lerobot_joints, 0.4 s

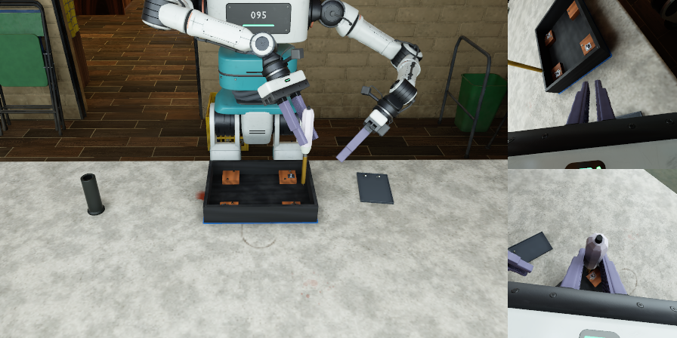R joints 105 8 -107 85 -100 45 -135, 583 117 238, 48 43 -77, 66 -75 0, 28. L joints 9 62 -17 106 98 -62 78, 442 246 90, 26 -66 -71, -83 22 -51, 12. Torso joints 354. Base. Camera 1538 -31 781, -83 1 -56, 1 100 0
{"right_j1.pos": 105.4, "right_j2.pos": 8.3, "right_j3.pos": -106.8, "right_j4.pos": 84.5, "right_j5.pos": -100.4, "right_j6.pos": 45.1, "right_j7.pos": -135.1, "right_grip.pos": 22, "left_j1.pos": 8.6, "left_j2.pos": 62.5, "left_j3.pos": -16.6, "left_j4.pos": 106.3, "left_j5.pos": 97.8, "left_j6.pos": -62.2, "left_j7.pos": 78.5, "left_grip.pos": 9, "t1.pos": 354.1, "forward.pos": 0.0, "left.pos": 0.0, "turn_left.pos": 0.0}

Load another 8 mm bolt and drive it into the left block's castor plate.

{"right_j1.pos": 100.4, "right_j2.pos": 8.5, "right_j3.pos": -109.0, "right_j4.pos": 80.7, "right_j5.pos": -103.0, "right_j6.pos": 40.8, "right_j7.pos": -138.2, "right_grip.pos": 0, "left_j1.pos": 12.5, "left_j2.pos": 62.8, "left_j3.pos": -18.8, "left_j4.pos": 105.6, "left_j5.pos": 94.5, "left_j6.pos": -67.1, "left_j7.pos": 64.3, "left_grip.pos": 9, "t1.pos": 354.2, "forward.pos": 0.0, "left.pos": 0.0, "turn_left.pos": 0.0}
